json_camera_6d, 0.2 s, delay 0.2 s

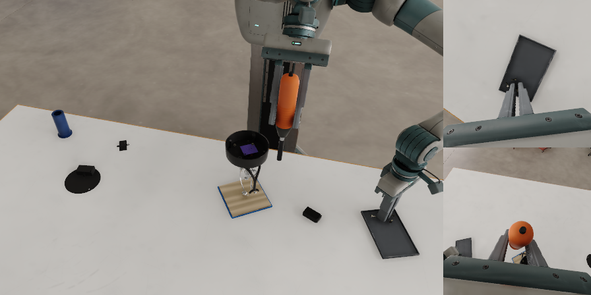R 128 -55 786, -14 98 16, -97 -17 19, 36. L 442 182 1045, 0 73 68, -80 41 -44, 8. Base. Camera 1626, -1 -73 -68
{"right": {"position": [0.128, -0.055, 0.786], "rotation": [-0.212, 0.131, -0.968, -0.967, -0.170, 0.189], "gripper": 0.036}, "left": {"position": [0.442, 0.182, 1.045], "rotation": [0.598, 0.546, -0.586, -0.801, 0.410, -0.436], "gripper": 0.008}, "base": [0.000, 0.000, 0.000]}

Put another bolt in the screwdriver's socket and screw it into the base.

{"right": {"position": [0.128, -0.056, 0.785], "rotation": [-0.212, 0.131, -0.969, -0.967, -0.171, 0.189], "gripper": 0.026}, "left": {"position": [0.442, 0.180, 1.043], "rotation": [0.598, 0.547, -0.585, -0.801, 0.411, -0.435], "gripper": 0.005}, "base": [0.000, 0.000, 0.000]}
